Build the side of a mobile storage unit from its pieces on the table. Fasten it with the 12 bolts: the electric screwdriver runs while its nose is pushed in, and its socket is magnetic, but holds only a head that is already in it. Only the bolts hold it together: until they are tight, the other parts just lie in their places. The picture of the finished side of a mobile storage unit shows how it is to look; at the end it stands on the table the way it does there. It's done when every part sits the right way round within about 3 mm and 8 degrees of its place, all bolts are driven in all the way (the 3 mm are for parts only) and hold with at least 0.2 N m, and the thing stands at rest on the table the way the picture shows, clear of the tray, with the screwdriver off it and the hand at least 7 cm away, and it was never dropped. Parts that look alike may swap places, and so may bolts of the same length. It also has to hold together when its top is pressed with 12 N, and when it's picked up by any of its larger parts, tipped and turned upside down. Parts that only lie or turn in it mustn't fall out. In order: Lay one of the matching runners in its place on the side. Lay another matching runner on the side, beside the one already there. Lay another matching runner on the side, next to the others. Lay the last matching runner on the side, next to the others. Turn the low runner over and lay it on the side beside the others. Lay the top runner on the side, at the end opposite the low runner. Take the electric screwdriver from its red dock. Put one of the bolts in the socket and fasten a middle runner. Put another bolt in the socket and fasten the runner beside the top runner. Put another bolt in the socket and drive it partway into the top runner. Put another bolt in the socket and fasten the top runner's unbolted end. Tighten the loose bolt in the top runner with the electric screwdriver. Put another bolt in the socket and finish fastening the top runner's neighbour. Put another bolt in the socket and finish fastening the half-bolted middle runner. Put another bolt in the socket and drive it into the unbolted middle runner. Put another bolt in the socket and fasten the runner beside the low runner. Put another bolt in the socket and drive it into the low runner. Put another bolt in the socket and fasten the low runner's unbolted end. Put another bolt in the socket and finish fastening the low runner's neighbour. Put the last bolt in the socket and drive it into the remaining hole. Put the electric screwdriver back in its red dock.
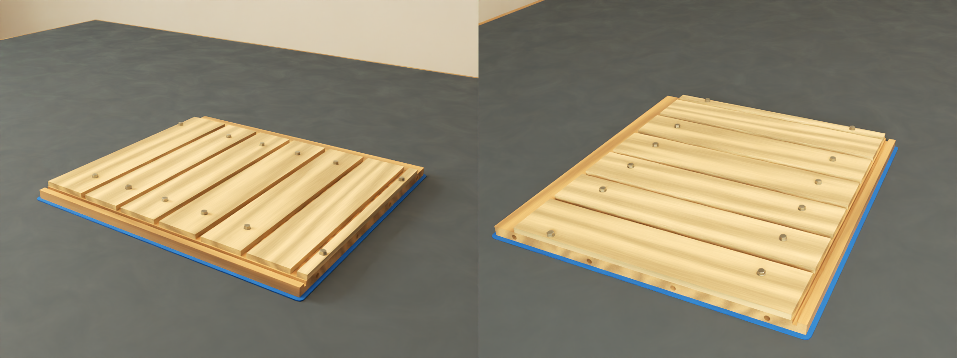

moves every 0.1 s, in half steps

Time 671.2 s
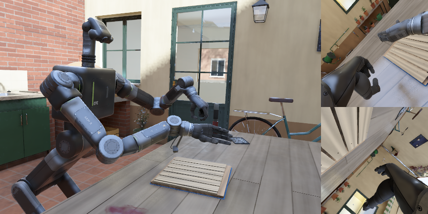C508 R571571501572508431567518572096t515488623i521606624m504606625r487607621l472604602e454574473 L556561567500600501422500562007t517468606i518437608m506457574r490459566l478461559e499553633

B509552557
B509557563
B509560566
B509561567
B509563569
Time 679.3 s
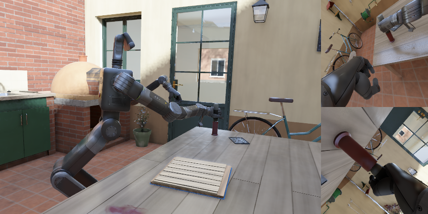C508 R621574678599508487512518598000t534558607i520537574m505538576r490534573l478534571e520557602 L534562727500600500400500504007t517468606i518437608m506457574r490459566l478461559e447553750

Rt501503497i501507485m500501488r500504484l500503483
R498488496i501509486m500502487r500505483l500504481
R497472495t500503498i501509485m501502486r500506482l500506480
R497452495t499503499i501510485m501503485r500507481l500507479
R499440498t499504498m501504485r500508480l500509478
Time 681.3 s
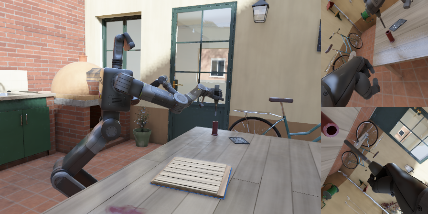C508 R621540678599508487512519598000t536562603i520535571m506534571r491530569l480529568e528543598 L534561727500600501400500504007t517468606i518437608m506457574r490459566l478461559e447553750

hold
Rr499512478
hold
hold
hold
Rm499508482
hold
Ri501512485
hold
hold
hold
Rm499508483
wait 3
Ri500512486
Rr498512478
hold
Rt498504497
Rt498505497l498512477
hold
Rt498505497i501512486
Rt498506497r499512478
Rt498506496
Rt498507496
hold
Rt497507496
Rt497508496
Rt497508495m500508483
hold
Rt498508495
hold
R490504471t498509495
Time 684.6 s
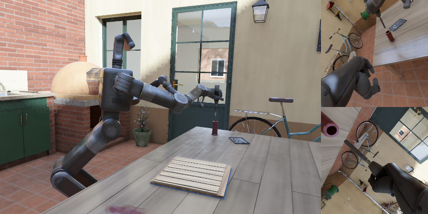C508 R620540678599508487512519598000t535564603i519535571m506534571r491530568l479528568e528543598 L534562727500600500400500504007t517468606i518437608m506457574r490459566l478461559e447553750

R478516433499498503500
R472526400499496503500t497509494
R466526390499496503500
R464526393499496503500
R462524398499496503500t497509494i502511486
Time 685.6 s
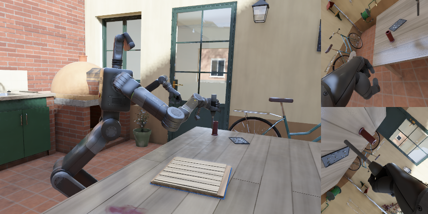C508 R604554628599509494504521598000t535564602i520535571m505534571r491529568l479528567e518557545 L534561727500600500400500504007t517468606i518437608m506457574r490459566l478461559e447553750

R487506460
hold
Rt498505498
hold
Rt498504498l497512477
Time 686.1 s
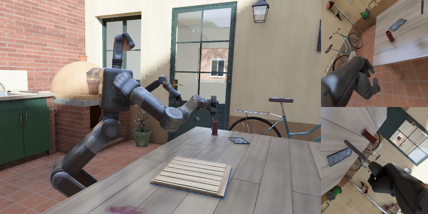C508 R603555626599509494504521598000t536563603i520535571m505534571r491529568l479528567e516556540 L535562727500600501400500504007t517468606i518437608m506457574r490459566l478461559e447553750

Rt499503498 B501500498
B502502493
Rm500508484r499512479l498512477 B504504484
B507505475
Rt498504498 B510506468
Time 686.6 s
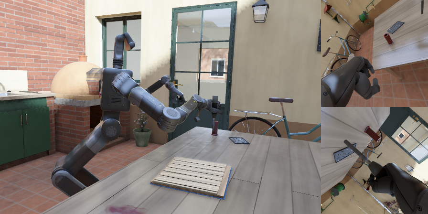C508 R605555618599509488510521597000t536563603i520535571m506534571r491529568l480528567e513556538 L542561723500600501401500510007t517468606i518437608m506457574r490459566l478461559e454554751

Rt497504498 B512508461
Rt497505498 B513510453
Rl498512477 B515511446
Rt498503498i501512486 B518512440
Rt499503498 B520513434
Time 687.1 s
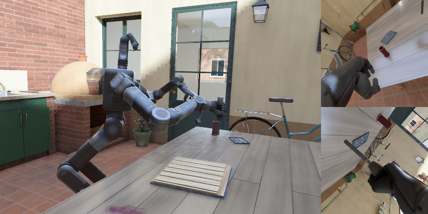C508 R606555591594509468529521593000t535563603i520535571m506534571r491529568l480528567e502556531 L565561706500600501405500530007t517468606i518437608m506457574r490459566l478461559e483553751

B520513430
B522514426
B523515423
Rt498504498 B523515421
Rt498505498 B523515419
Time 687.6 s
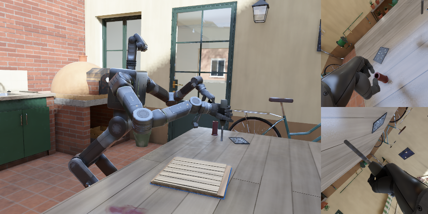C508 R599555552581509442555521581000t536563603i520535571m506534571r491529568l480528567e482556525 L593561674500600500417500556007t517468606i518437608m506457574r490459566l478461559e527553742

Rt497505498m499508485r498512479 B524515419
Rt497506497 B524516420
B524516420
Rt497507496 B523515422
B522514424
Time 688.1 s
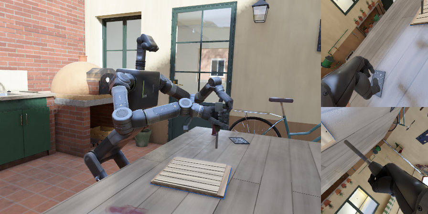C508 R579555516560509421577521561000t535563603i519535571m505534571r491529568l479528567e460556526 L611562634500600500438500579007t517468606i518437608m506457574r490459566l478461559e568553718

B521514429
Rt497507496 B520513434
B519512437
Rt498507496r499512480l499513478 B516511444
Rt499503498 B514510450
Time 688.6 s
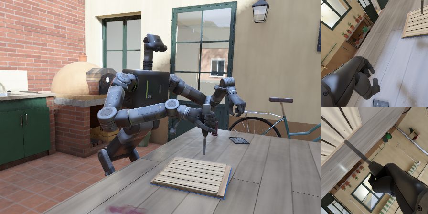C508 R557555492540509409589521541000t535564603i519535571m505534571r491529568l480528567e442556531 L616562600500600500458500591007t517468606i518437608m506457574r490459566l478461559e595553690

B512509457
B510507465
Rl498512478 B508505473
Rt498504498 B506504480
Rt498505497 B503503489
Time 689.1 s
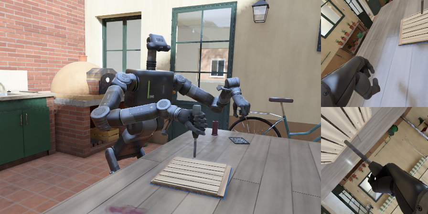C508 R545555483529509405593521531000t535563603i519535571m505534571r491529568l479528567e434556535 L615561583501600500469500595007t517468606i518437608m506457574r490459566l478461559e606553674

hold
Rt498506497
hold
Rt498506496l498512479
Rt498507496
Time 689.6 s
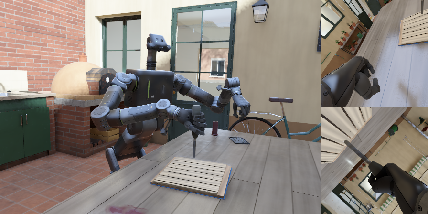C508 R545555484529509405593521530000t535563603i519535571m505534571r491529568l479528567e434556535 L615561584501600500469500595007t517468606i518437608m506457574r490459566l478461559e606553673

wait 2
Rt497507496
hold
Rt497508495
hold
Rm500509485
Rt497508495
hold
Rt497508494i502511486
L503502510t500499500
L521520539497506504500t501497499i501503499
Rt499503499 L540538569497510508500t501493497i501507497m500500497r500500497l500499498
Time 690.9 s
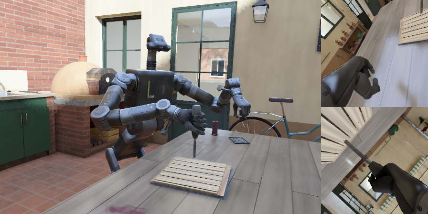C508 R545555483529509405593521530000t535565601i520535571m506534571r491529568l480528567e434556535 L617563586500600500470500596005t517468606i518438608m506457574r490459566l478461559e606554677

Rt499501500 L552544584495512509500t501490495i502510495l501500497
Rt499501500 L550542580494512510500m500500497r500500497l501499497
Rt499502499r498513481 L548542577495514509500t499505503i499496503m500500502r500500502l500500502
L549540574496514511500r500500502l500500502
L551538573496512511500r500500502
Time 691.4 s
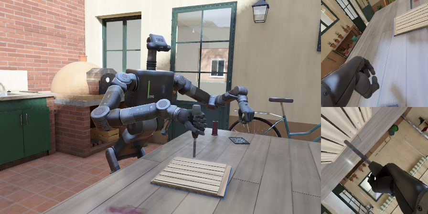C508 R545555484529509405593521530000t536563603i520535571m506534571r491529568l480528567e434556535 L630575607491599496482502598000t518464605i518442607m507457573r490459564l479461558e602552700

L554536574495512509500m500500502r500500502l500500501
L555536576495512509500
L554536574495512509500
L551540578497512508500
L549542578497514508500
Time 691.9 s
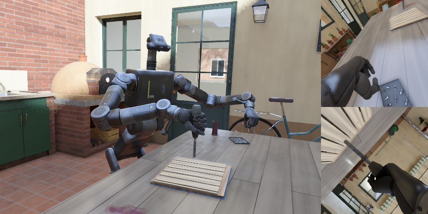C508 R545555484529509405593521530000t536563603i520535571m506534571r491529568l480528567e434556535 L644585626482598493492505600004t517467606i518440608m507457575r490459566l479461559e600551707

Ri501511486 L549546578497514508500
Rl499513480 L543542570497512508500
L523526542
hold
Rr499512481l498512479
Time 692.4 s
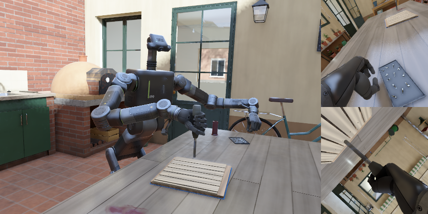C508 R545555484529509405593521530000t536563603i520535571m506534571r491529568l480529567e434556535 L653594640475597493500507600004t517467607i518440608m507457575r490459566l479461559e600552704

Rt498504498 L497496499500500500500
hold
Rt497505498
hold
Rt498504498
Rt499503498
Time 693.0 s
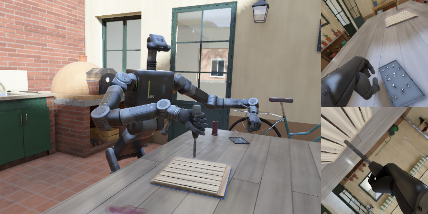C508 R545555484529509405593521530000t535563603i520535571m506534571r491529568l480528567e434556535 L653594640475597493500507600004t517467607i518440608m507457575r490459566l479461559e600552704

hold
hold
Rm499509486l498512479
hold
Rt498504498
hold
Rt497505498
Rt498503498
Rt499503499
hold
Ri501512486m500508485
hold
Rt498504497l497512479
hold
Rt498505497
Rl498512479
Rt497505497
Rt497506497
hold
hold
Rt497506496
Rt497507496
Rl498512479
Rt498507496
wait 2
Rt498508495m499508484r498512481
hold
Ri502511486
Rt497508495
hold
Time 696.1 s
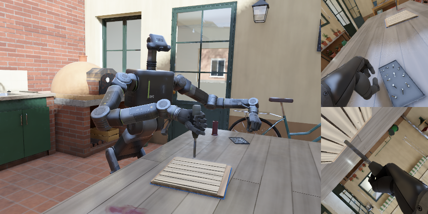C508 R545555484529509405593521530000t535564602i519535571m505534571r491529568l479528567e434556535 L653594640475597493500507600004t517467607i518440608m507457575r490459566l479461559e600552704

Rt498506496
Rt499502499
Rt499501499
hold
Rt499502499
hold
hold
hold
hold
Rm500508484r499513481l499512478
hold
hold
hold
Rl498512478
hold
hold
Rl498512479
Rm500508485
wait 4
Rm499508485
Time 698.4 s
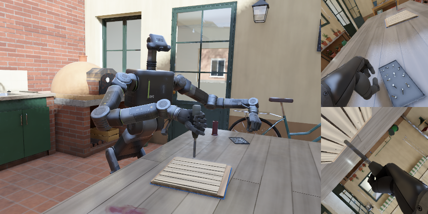C508 R545555484529509405593521530000t536562603i520535571m505534571r491529568l479528567e434556535 L653594640475597493500507600004t517467607i518440608m507457575r490459566l479461559e600552704

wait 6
Ri501512487
hold
hold
Rt498503499
Rt498504498
hold
Rt498505497
L498496501e503488507
Rt497506497 Le509472514
Le511462517
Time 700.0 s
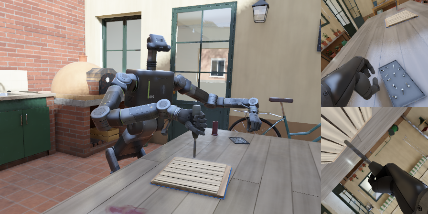C508 R545555484529509405593521530000t535563603i519535571m505534571r491530568l479528567e434556535 L653594640475597493500507600004t517467607i518440608m507457575r490459566l479461559e601549705

Rt497506497m500508485r498512481 Le510462515
Le510464511
Rt497506496 Le509466509
Rt497507496 Le508466507
Le507472505
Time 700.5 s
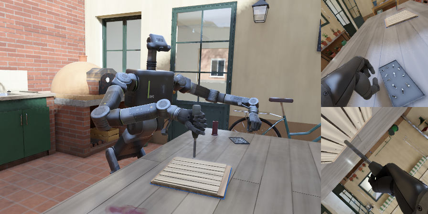C508 R545555484529509405593521530000t535564602i519535571m506534571r491529568l479528567e434556535 L653594640475597493500507600004t517467607i518440608m507457575r490459566l479461559e604540708

hold
Rt498507496
Ri502511486
Rt498508495
hold
Rt498505497
Rt499502499 L494500501499496498500t501502500i500498500
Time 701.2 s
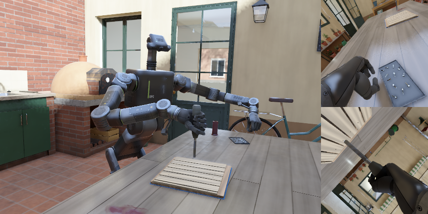C508 R545555484529509405593521530000t535564603i520535571m506534571r491529568l479528567e434556535 L653594640475597493499507600004t517467607i518440608m507457575r490459566l479461559e604538709

Rt499501499 L474512501501478497500e488462544
L453526503502456499500t500501500
L433536504500442500500
L431536500497442499500
L453524500500462500500
